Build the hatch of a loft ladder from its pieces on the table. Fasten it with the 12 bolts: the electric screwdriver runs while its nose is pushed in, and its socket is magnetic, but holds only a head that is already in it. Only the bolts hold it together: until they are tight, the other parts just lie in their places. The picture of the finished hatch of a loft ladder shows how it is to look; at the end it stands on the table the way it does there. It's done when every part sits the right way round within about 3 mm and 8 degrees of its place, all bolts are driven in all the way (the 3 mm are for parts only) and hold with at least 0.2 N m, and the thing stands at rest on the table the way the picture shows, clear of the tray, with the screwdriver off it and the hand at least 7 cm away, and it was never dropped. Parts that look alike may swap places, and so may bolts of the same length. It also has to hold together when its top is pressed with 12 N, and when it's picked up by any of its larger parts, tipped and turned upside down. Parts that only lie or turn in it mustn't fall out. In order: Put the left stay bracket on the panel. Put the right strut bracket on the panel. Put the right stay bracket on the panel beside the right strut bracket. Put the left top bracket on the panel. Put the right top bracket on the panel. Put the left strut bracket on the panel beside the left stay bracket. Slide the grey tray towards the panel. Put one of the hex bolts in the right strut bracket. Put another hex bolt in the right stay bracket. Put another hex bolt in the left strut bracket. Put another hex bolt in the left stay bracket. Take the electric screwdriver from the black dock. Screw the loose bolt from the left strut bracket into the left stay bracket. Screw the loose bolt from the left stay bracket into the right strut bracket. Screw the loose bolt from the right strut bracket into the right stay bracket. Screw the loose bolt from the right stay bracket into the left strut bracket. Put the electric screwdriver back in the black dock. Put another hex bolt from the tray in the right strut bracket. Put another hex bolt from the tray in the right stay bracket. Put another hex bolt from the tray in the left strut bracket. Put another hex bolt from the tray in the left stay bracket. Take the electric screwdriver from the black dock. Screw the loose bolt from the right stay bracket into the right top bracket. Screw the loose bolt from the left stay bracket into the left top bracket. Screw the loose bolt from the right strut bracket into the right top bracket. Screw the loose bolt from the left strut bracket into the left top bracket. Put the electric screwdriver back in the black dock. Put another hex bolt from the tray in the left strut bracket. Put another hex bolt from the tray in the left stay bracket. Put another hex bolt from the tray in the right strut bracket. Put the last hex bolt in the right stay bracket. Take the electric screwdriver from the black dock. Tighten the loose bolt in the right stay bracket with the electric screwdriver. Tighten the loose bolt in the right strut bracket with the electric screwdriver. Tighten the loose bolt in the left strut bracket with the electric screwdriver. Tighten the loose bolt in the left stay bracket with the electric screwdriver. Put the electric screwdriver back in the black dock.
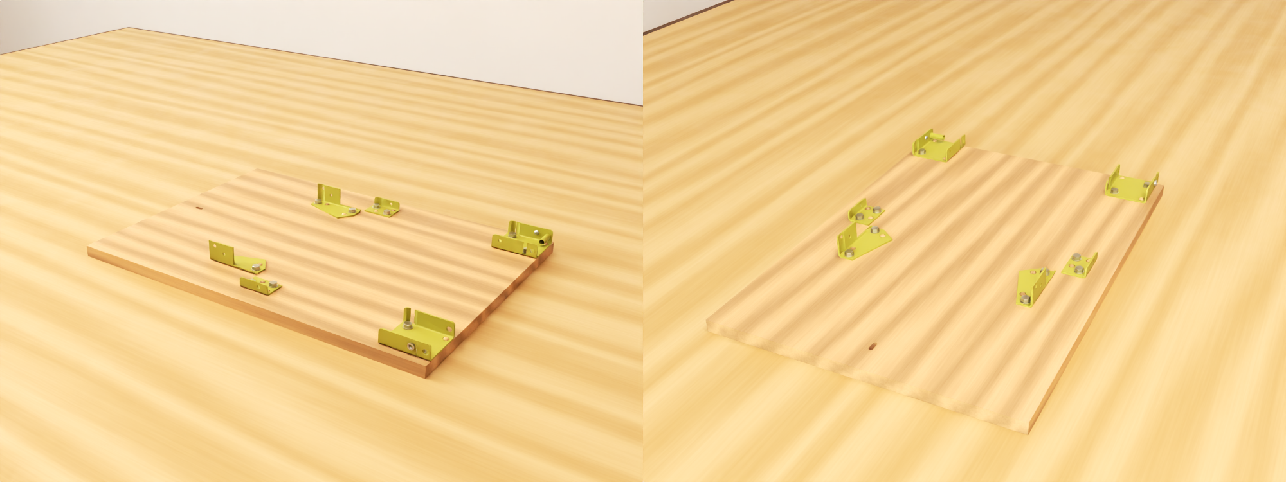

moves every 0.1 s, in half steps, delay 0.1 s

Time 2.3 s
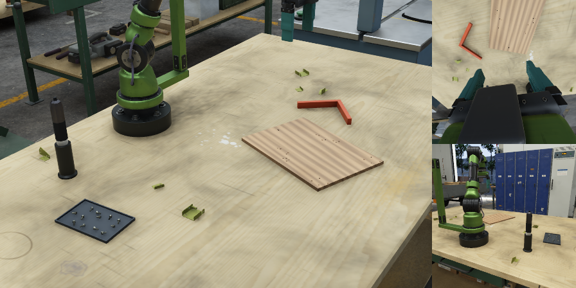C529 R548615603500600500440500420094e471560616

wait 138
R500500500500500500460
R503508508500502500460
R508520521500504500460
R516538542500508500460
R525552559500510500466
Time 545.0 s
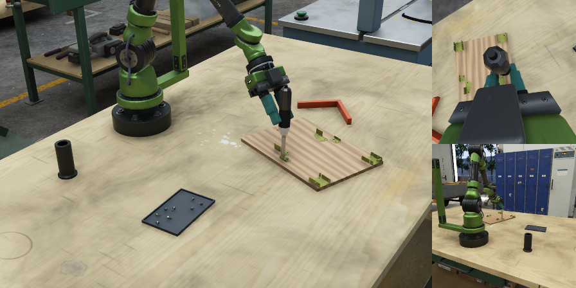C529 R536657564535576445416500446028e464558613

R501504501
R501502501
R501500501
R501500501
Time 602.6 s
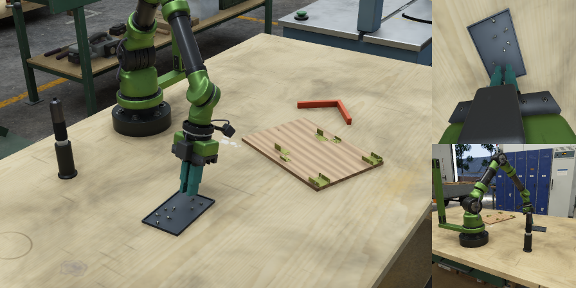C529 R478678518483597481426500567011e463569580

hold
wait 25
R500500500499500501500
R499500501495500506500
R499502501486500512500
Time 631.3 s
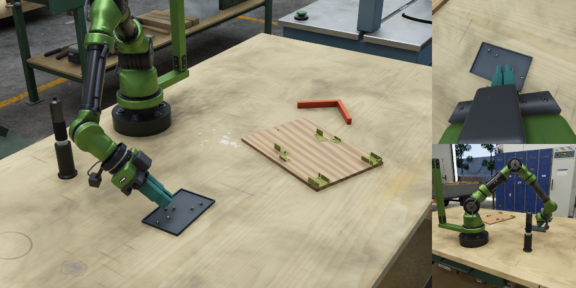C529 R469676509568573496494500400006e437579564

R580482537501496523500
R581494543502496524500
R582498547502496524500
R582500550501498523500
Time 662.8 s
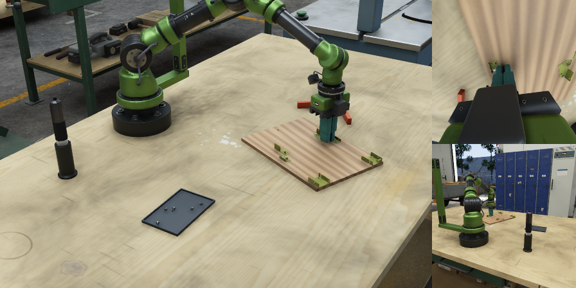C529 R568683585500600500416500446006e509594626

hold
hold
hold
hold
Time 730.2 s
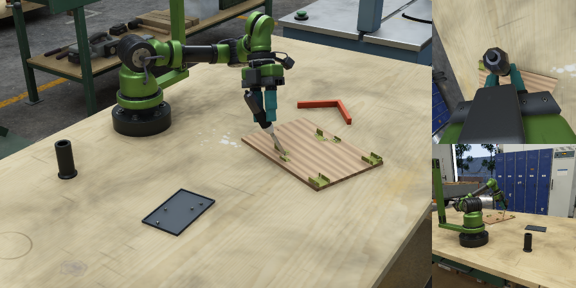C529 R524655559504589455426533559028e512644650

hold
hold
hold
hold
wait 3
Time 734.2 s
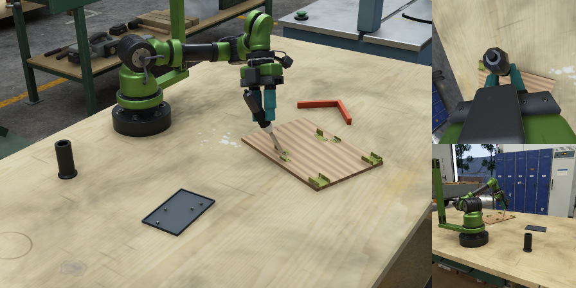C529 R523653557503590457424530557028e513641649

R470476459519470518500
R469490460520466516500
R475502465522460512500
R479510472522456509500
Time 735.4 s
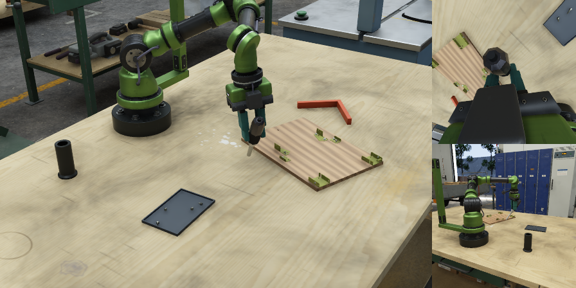C529 R517657542512599499405511471028e512599621

R535496500498456484500
R537494499497458483500
R538490500495460482500e488480486
R541488500492460479500
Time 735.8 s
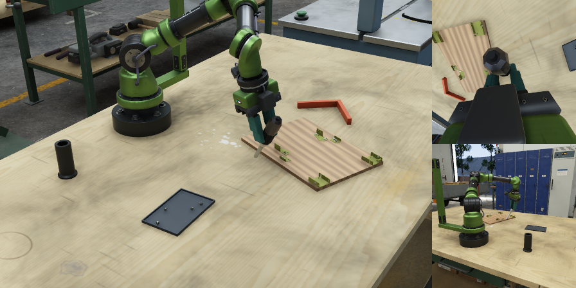C529 R525656542523597505422521442028e508593617

R542484499489462479500
R542478499488464481500
R542474499487464479500
R542472496485466478500e488484492
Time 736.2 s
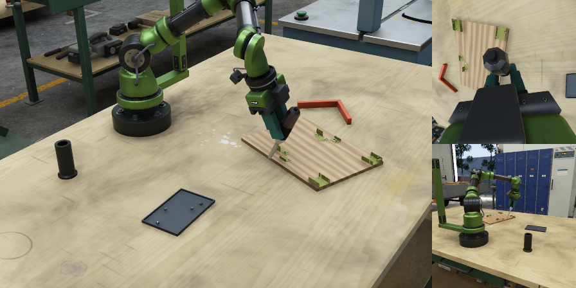C529 R534653542536593506446526420028e506589615

R544470494482468478500
R544470494479468478500
R542470493479468478500
R541466492478470477500
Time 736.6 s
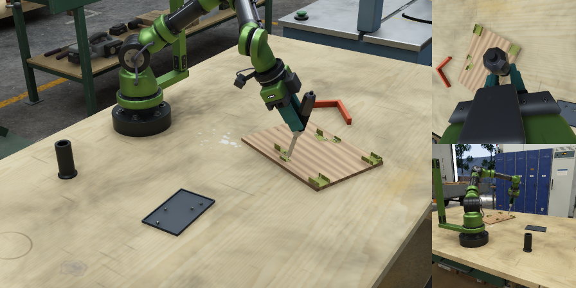C529 R544647541549587505473521406028e503585614

R539466493477472478500
R537470493477474481500e494494497
R528494493481478485500
R518526495487486491500
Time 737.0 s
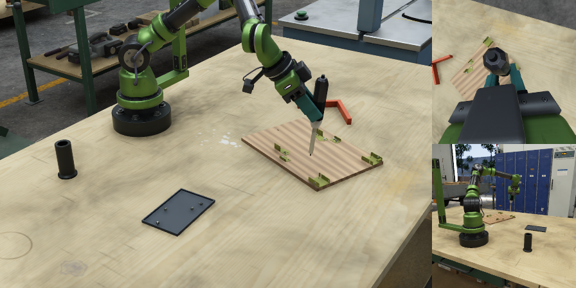C529 R552640539561579503497506400028e501583613

R507550498493492493500
R501558501
R500546500e515522495
R500524500
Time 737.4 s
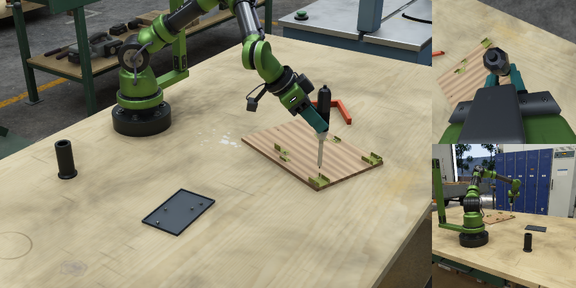C529 R555650539566575503504500400028e503585611

hold
R500500500
hold
hold
hold
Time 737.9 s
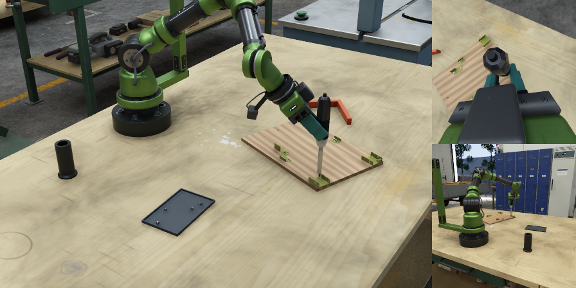C529 R555653539565576503504500400028e504588611

hold
hold
hold
hold
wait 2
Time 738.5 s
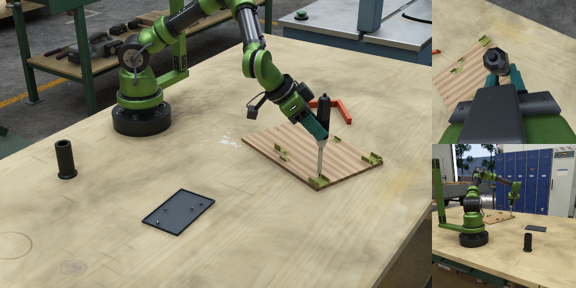C529 R555653539565576503504500400028e504588611

hold
hold
hold
hold
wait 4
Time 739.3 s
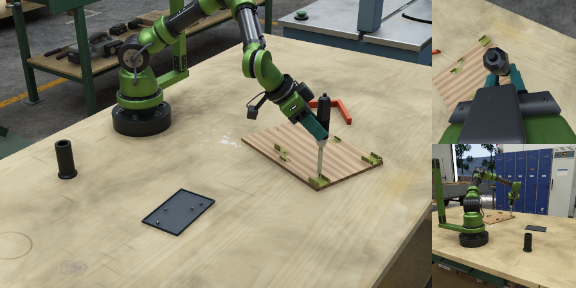C529 R555653539565576503504500400028e504588611

hold
hold
hold
hold
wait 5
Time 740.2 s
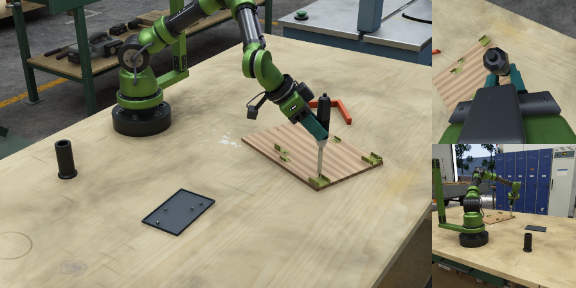C529 R555653539565576503504500400028e504588611

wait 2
R499502501
R497506503
R500506503
R501504501
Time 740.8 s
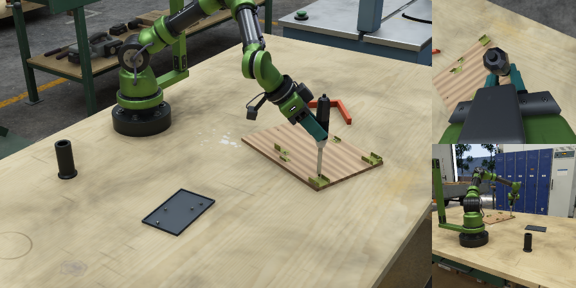C529 R555654539565576503504500400028e504588611

R501504501
R500504500
hold
R500502500
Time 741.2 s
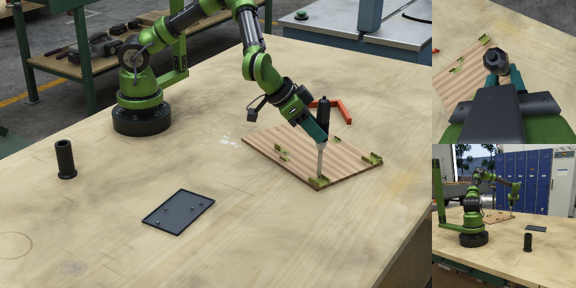C529 R555655539565576503504500400028e505588611

R501502499
R501502499
R500500500
hold
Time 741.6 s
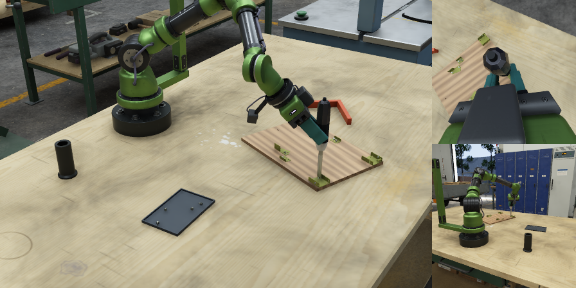C529 R555656539565576503504500400028e505588611

R500500500
hold
hold
hold
hold
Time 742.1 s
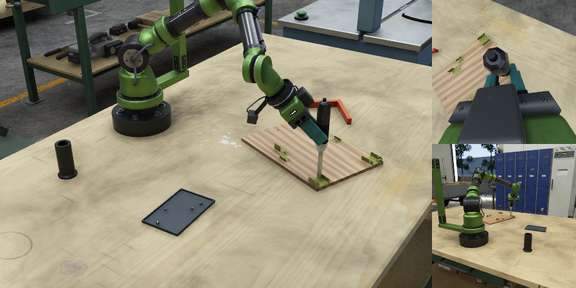C529 R555656539565576503504500400028e505589611

hold
hold
hold
hold
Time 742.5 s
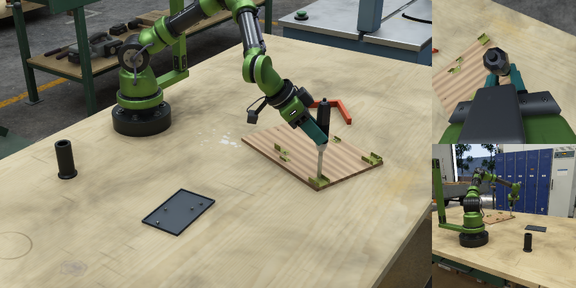C529 R555656539565576503504500400028e505589611

hold
hold
hold
hold
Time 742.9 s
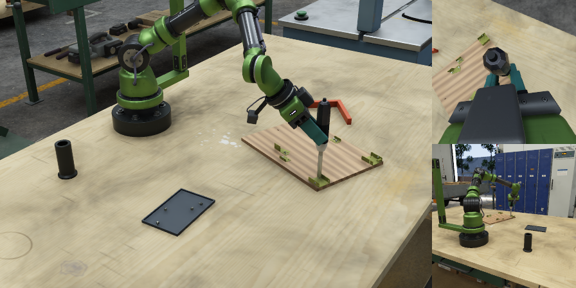C529 R555656539565576503504500400028e505589611

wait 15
R500500500
R500502500
hold
R501504501
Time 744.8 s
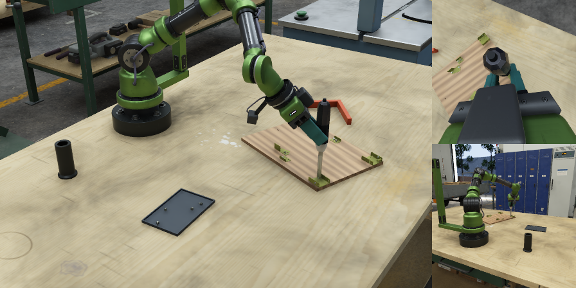C529 R555656539565576503504500400028e505589611

hold
R501506501
R501508501
hold
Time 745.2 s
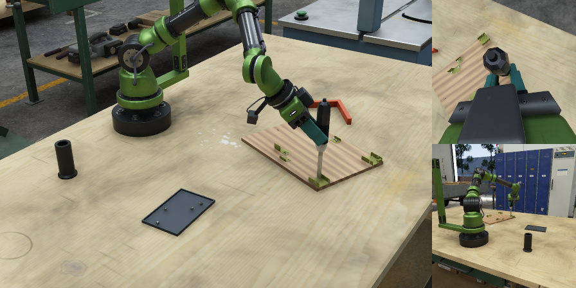C529 R555656539565576503504500400028e505589611

R500508500
hold
R501508501
hold
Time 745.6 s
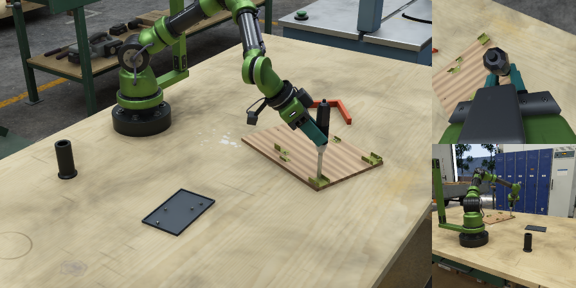C529 R555657539565576503504500400028e505589610

hold
R500506503
R499506501
hold
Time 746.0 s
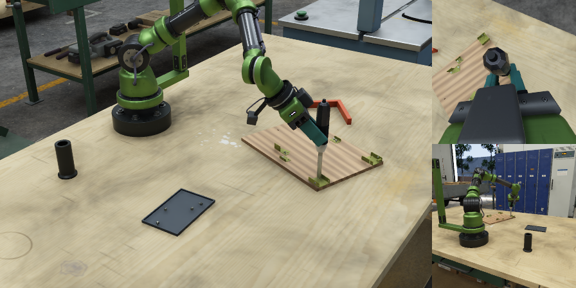C529 R555657539566575502504500400028e505589611

R500508500
hold
R501508499
R503510500
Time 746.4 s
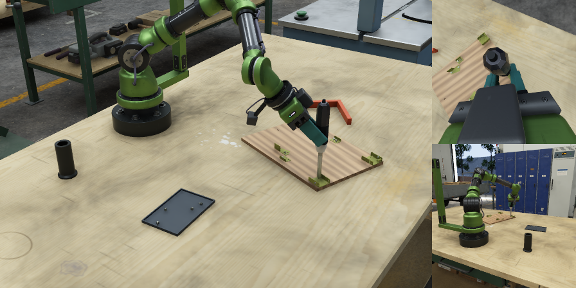C529 R555657539566575503504500400028e505589610

hold
R503508503
R502508504
hold
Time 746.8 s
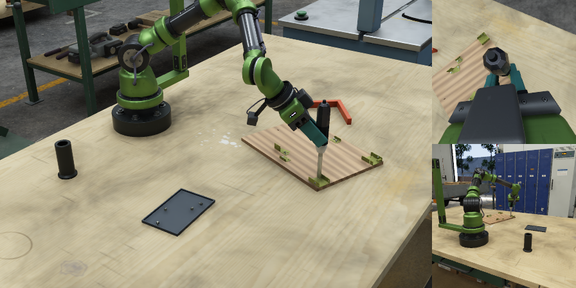C529 R555657539565576503504500400028e505589610

hold
R501508501
R500510500
hold
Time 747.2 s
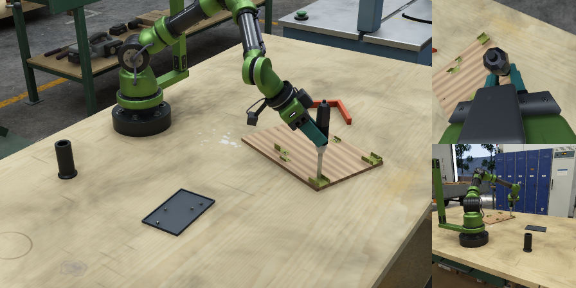C529 R555657539565576503504500400028e505589611

R501508499
hold
R501508501
R501510501
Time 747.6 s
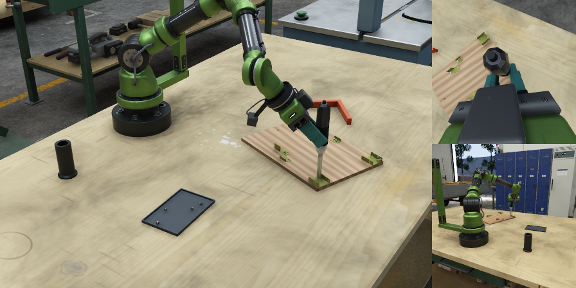C529 R555657539565576503504501400028e505589610

hold
hold
hold
R501510501
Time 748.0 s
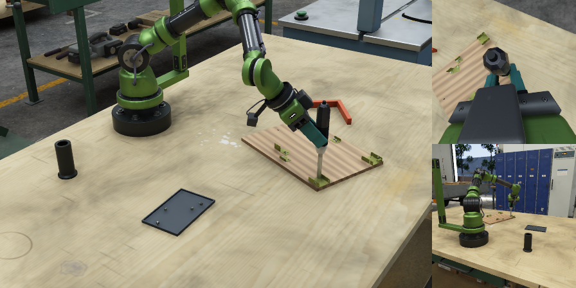C529 R555657539565576503504500400028e505589610

hold
hold
hold
hold
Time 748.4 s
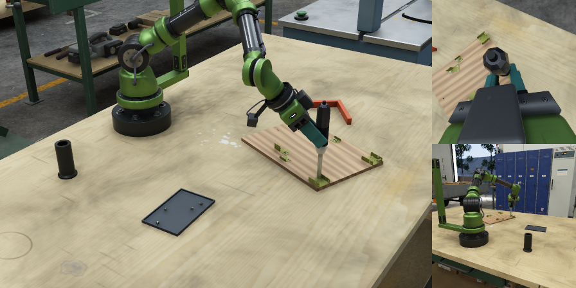C529 R555658539565576503505500400028e505589610

hold
hold
hold
hold
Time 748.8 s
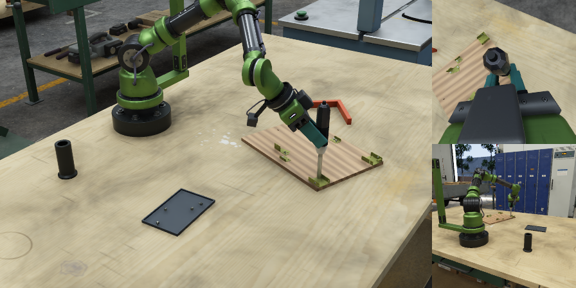C529 R555658539565576503504500400028e505589610

hold
hold
hold
hold
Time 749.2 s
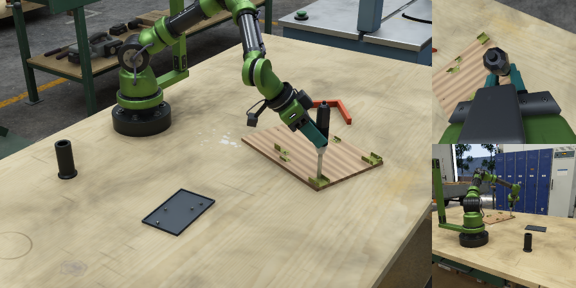C529 R555658539565576503504500400028e505589610

hold
R501506501
R501504501
R501502501
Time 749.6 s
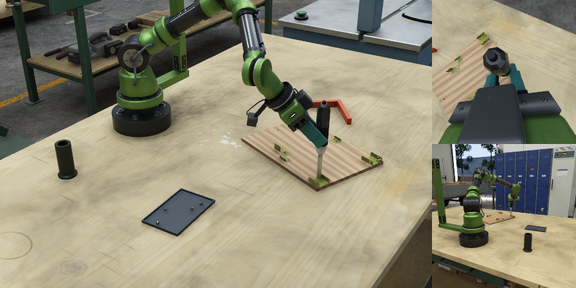C529 R555657539565576503504500400028e505589610

R501500501
R501500501
R500500500
hold
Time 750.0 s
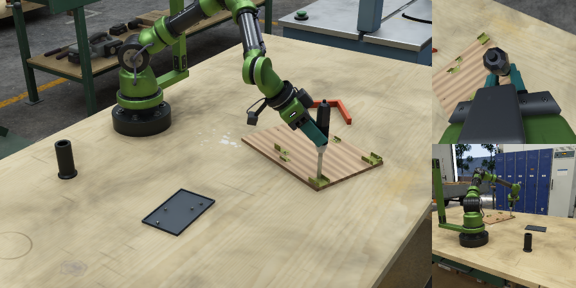C529 R555657539565576503504500400028e505589610

hold
hold
hold
hold
